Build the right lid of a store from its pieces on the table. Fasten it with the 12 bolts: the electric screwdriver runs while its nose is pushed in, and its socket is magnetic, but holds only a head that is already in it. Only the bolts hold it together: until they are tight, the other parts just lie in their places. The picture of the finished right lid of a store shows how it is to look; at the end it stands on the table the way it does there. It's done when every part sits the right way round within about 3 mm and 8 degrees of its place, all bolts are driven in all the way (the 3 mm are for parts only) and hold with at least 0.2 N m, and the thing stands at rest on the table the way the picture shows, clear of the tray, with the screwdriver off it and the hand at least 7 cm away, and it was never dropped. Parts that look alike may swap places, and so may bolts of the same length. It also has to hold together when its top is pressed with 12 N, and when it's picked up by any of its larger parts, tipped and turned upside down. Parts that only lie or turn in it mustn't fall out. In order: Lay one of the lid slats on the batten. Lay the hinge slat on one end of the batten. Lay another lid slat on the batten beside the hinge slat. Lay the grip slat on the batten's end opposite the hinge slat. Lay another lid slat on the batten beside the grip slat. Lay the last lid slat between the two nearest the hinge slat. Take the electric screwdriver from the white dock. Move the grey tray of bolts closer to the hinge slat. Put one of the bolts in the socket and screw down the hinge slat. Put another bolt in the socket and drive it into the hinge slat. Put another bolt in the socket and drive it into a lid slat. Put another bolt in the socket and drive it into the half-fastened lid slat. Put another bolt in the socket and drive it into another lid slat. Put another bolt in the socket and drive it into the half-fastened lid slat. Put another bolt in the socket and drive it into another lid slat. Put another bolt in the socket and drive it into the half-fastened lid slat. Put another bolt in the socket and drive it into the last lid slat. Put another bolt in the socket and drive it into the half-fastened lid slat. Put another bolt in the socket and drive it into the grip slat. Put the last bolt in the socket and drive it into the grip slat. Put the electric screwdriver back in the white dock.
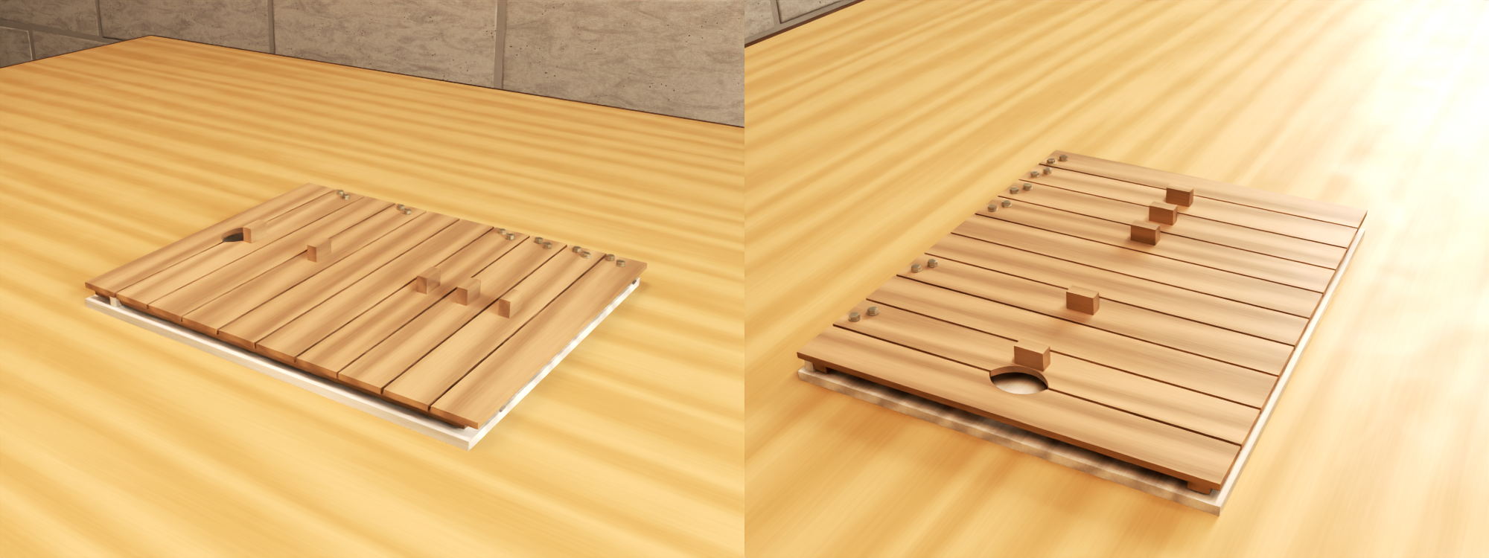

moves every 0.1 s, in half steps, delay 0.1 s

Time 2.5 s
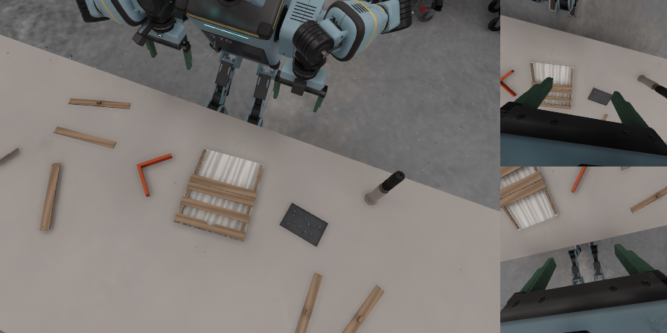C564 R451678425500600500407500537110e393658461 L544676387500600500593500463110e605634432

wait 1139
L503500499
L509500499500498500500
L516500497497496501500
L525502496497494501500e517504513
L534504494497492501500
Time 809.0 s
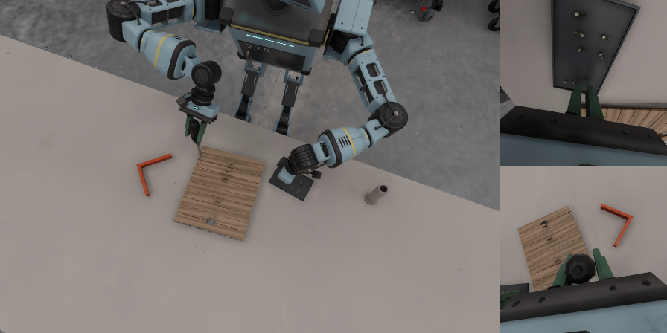C564 R466717380476584451411500545035e416663449 L543758365478597514448501415009e624700390

R500498500 L500502500
R500500500 L500504500e498494499
R500502500 L498510499
R500502500 L498514499
L500520500
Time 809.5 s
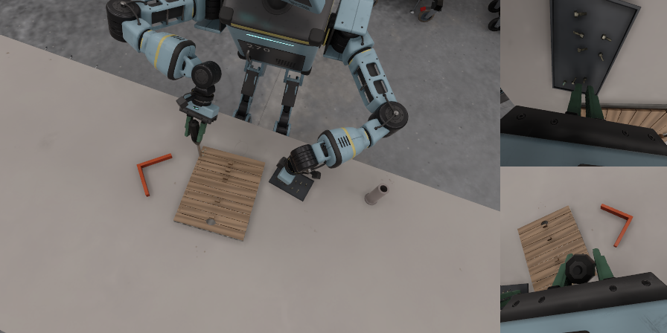C564 R466717379475583451411500545035e416662449 L543759364478597514448501415009e624699390

R502500501 L500514500
L500508500
hold
R500500500
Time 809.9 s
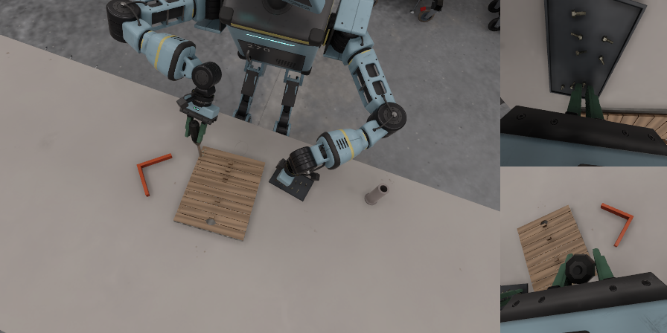C564 R466717380475583451411500545035e416663449 L543762364478597514448501415009e624701391

hold
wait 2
R499498502
hold
R500500500
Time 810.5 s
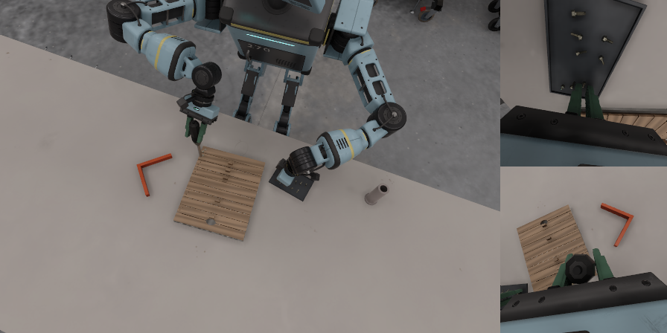C564 R466718380475583451410500545035e416663449 L543762364478597514448501415009e624701391

hold
L500504500500500500491
hold
hold
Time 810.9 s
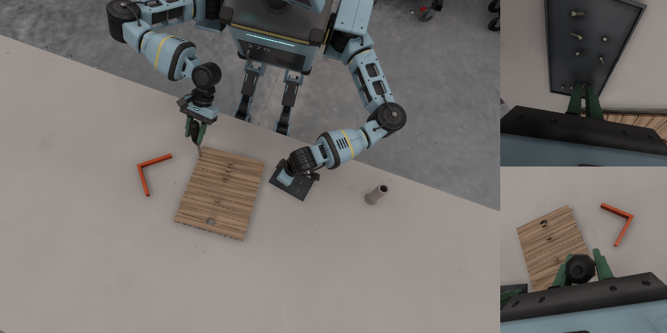C564 R466718380475583451411500545035e416663449 L543762364478597514448500415003e624701391

hold
L501500503
L501490503
L502478501
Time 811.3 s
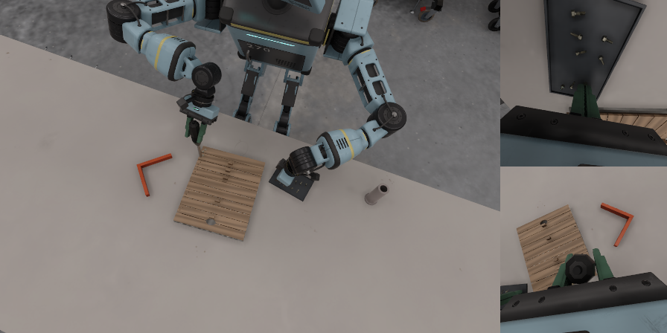C564 R466718380476584451411500545035e416663449 L543762365478597514448501415001e624701391

L500472500
L500478500
L500488500
hold
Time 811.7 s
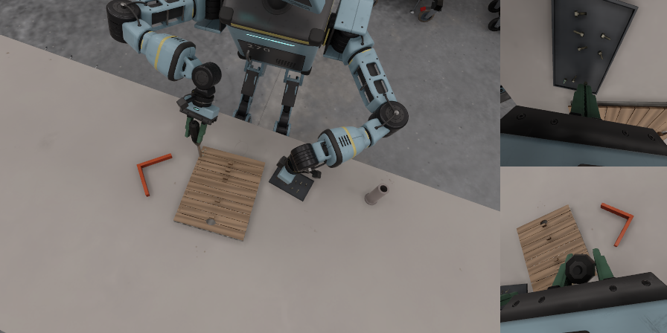C564 R466718380476583451411500545035e416663449 L543757364478597514448501415001e624699390

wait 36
L499498502
R500502500 L495490502497504501500
R500504500 L485486505492514505500
R499504502 L465490513481530512500
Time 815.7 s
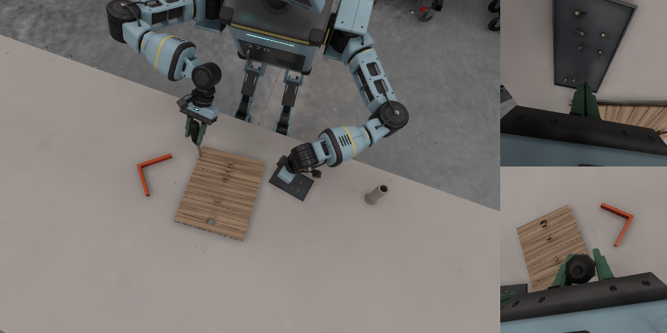C564 R466718379476584451411500545035e416663449 L542756365478597514447500415001e624698390

R499504502 L446496520472542517500
R500504500 L435498525465548519500e488504498
R500506500 L435498527463552520500
R500510500 L435498525461552518500
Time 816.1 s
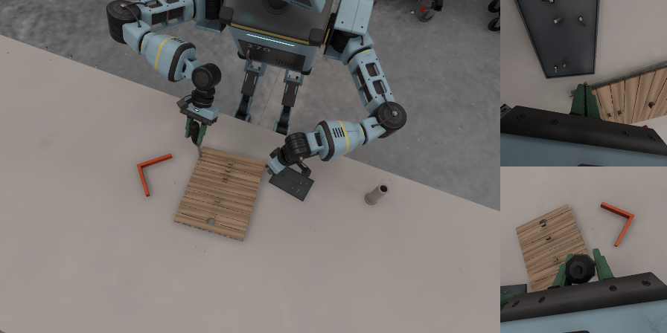C564 R466719380476583451411500545035e416664449 L532754368470595502427478436001e622699390

R500512500 L435500525460550515500
R500510500 L433498524459550512500
L435498525457550512500
L435496525454548509500e467502492
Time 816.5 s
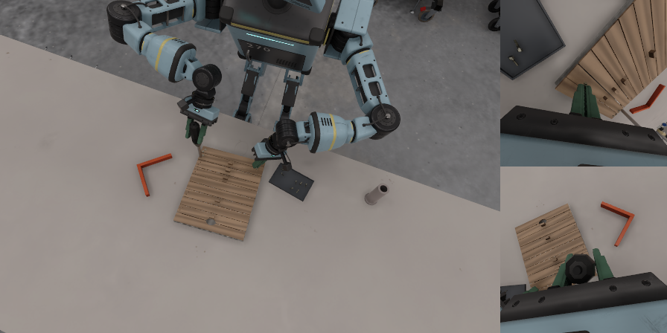C564 R466720380475583451411500545035e416664449 L518754373458590488413456478001e618701389

L433496524452546508500
L433494524451544505500
R500508500 L435494527450544503500
L435494527447542499500
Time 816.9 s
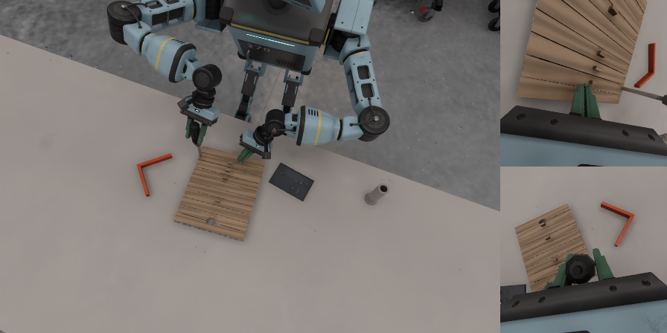C564 R466720380475583451411500545035e416664449 L503753379447581475416453525001e609702387

R500510500 L435496527445540499500
L435496525446538497500
L438496524446536495500
L442496523450532496500
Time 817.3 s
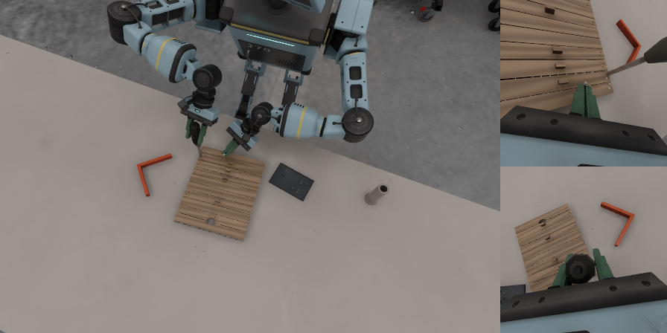C564 R466720380475583451411500545035e416664448 L489752384439569462429473565001e597703387

L453502519458524497500
L471514510474516497500
L485522505485508499500
L495524502494504500500
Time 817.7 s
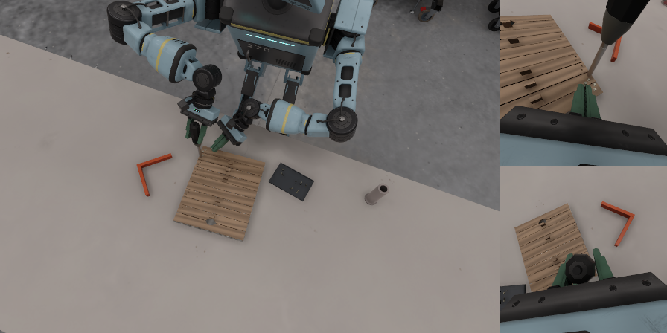C564 R466720380475583450411500545035e416664448 L479753388433559455443498582001e587704387

R500510500 L498522499
L500514500
L500508500
hold
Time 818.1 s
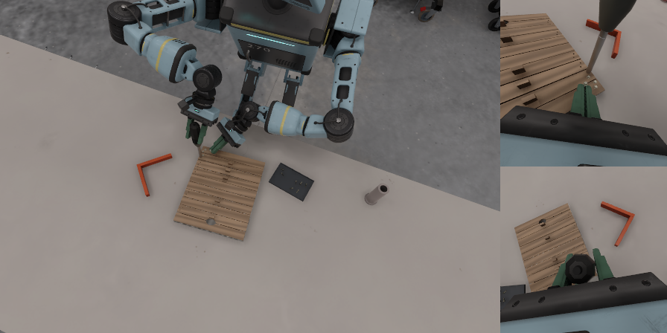C564 R466720380475583450411500545035e416664448 L478756388432557454444501583001e586706388

hold
hold
hold
hold
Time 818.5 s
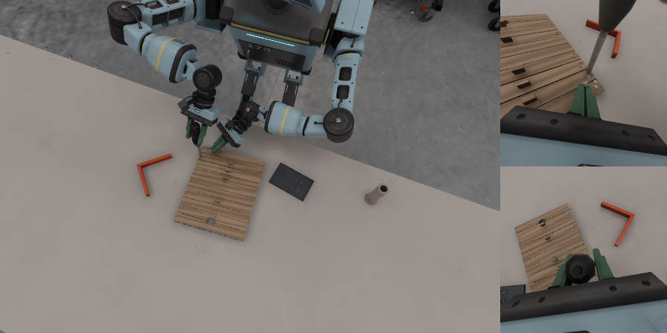C564 R466720380475583450411500545035e416665448 L478756388432557454444501583001e586707388

hold
hold
hold
hold
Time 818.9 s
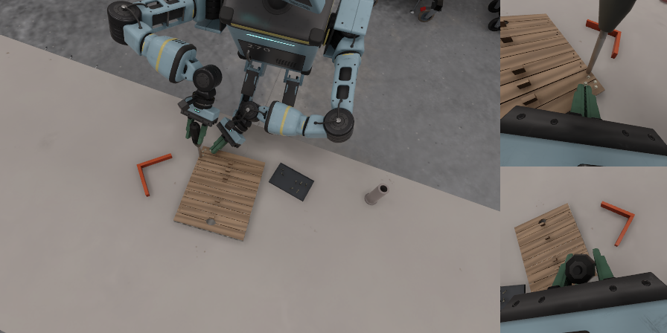C564 R466720380475583450411500545035e416665448 L478756388432557454444501583001e586707388

hold
R498510499
hold
hold
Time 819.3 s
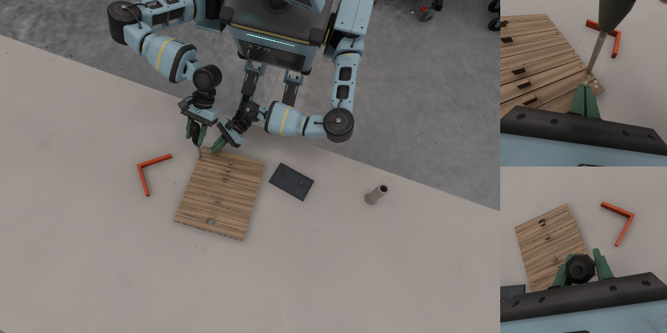C564 R466721380475583450410500545035e416665448 L478756388432557454444501583001e586707388

hold
hold
hold
hold
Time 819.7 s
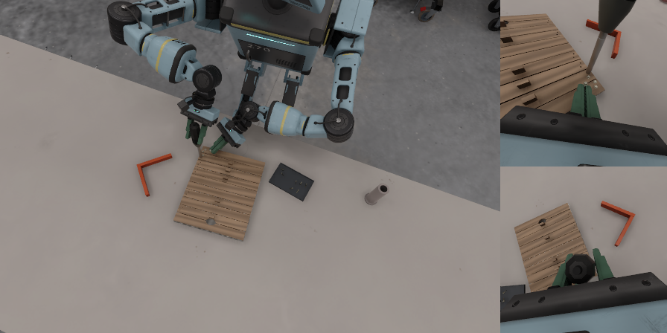C564 R466721380475583451411500545035e416665448 L478756388432557454444501583001e586707388

hold
hold
hold
hold
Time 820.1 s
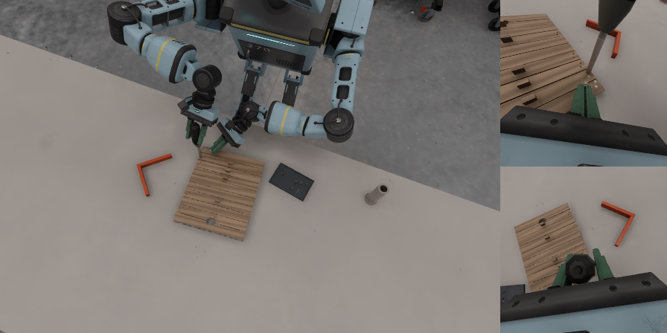C564 R466721379476583450410500544035e416665449 L478756388432557454444501583001e586707388

R500506500
R500500500
R500490500
R500480500
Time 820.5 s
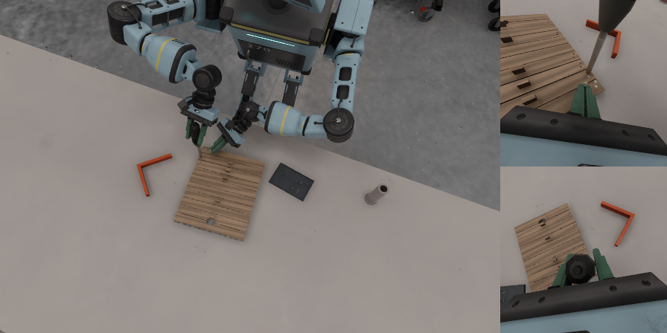C564 R466720380475583450411500545035e416665449 L478756388432557454444501583001e586707388

R500468500
R500468500
R500478500
R500488500
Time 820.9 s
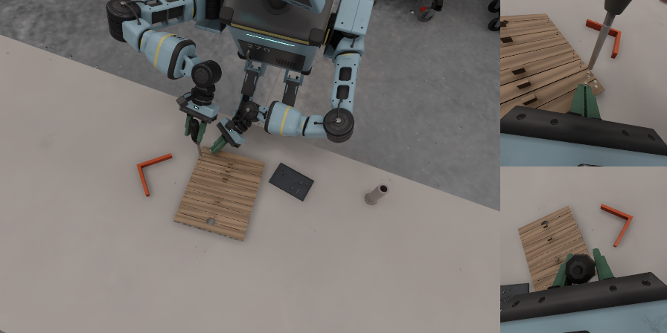C564 R466715380476584451411500545035e416662449 L478756388432557454444501583001e586706388

hold
hold
hold
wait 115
R500490500 L502502501
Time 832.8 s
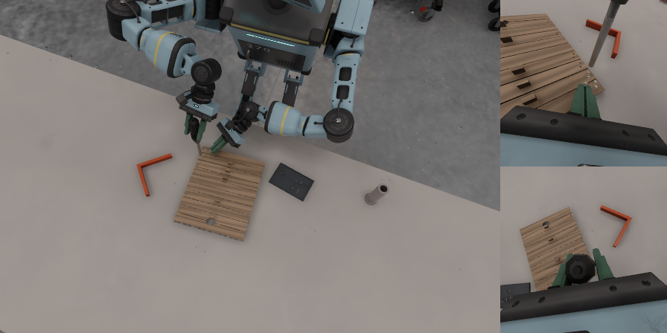C564 R466714380475583451411500545035e416662449 L478756388432557454444501583001e586706388

R502480501 L502494501503498499500
R516466504e511476498 L497484497499484504500
R531458507 L490478492491470512500
R535466509 L488482491488460515500e452530520
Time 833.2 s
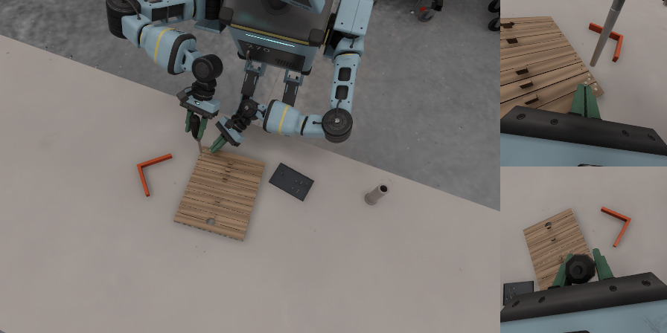C564 R468709380476584451411500545035e417659449 L478754388435555448438500579001e585707388

R529480509 L489486489488458515500
R515492506 L493488491489468511500
R506496502 L495490496493482506500
L499492497497492503500
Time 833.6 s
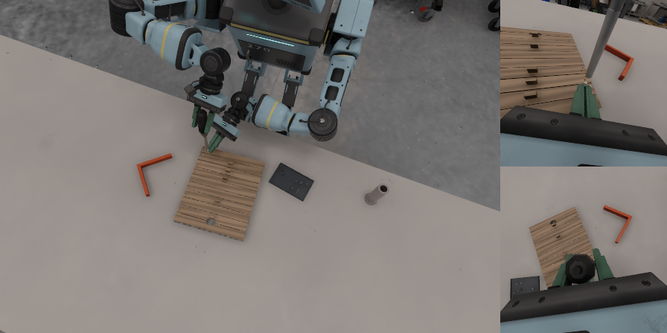C564 R473706382475584451411500545035e420656447 L476751386446545429420499561001e575713393

L500494500
hold
hold
hold
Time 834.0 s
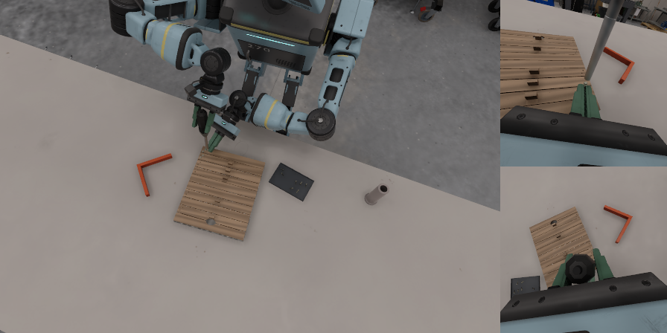C564 R473706381475583451411500545035e420656447 L476750386447544428419499559001e574713393

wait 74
L500496500500498500500
L500492500500496500500
L500490500500496500500
L498492499500496500500
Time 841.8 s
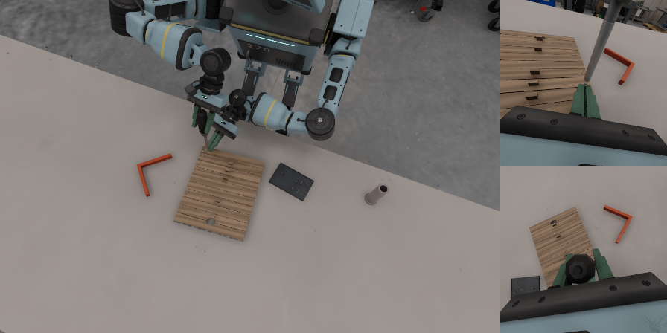C564 R473706381475583451411500545035e420656447 L476749386448544427418499558001e573713393

L498494499
L500494500
L502496501
L502498501
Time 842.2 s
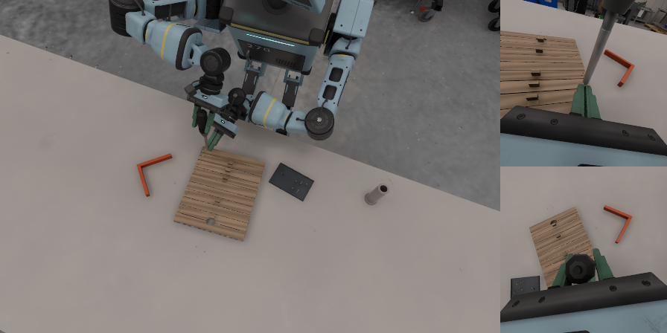C564 R473706381475583451411500545035e420656447 L475748386449544426417499556001e572713394

L500498500
L500498500
hold
L500498500
L501498498
